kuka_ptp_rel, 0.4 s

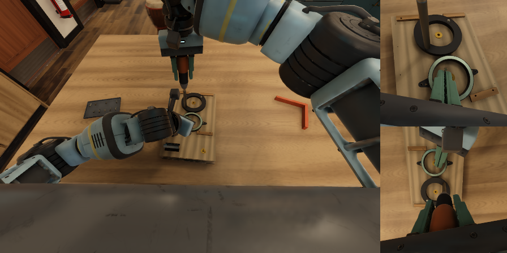R joints 125 -2 -81 57 -87 104 -127, 563 26 192, -10 -2 -99, -13 99 -1, 36. L joints 78 27 -68 124 24 -82 -130, 484 15 49, 58 -33 -75, -50 -87 1, 2. Torso joints 350. Base. Camera 199 0 475, 52 1 -86, 1 -100 0

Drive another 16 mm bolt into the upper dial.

R: PTP_REL {A1 0.31, A2 -0.72, A3 -0.47, A4 0.17, A5 -0.84, A6 0.36, A7 -19.96}
R: GRIP(0.4)
L: GRIP(0.0)
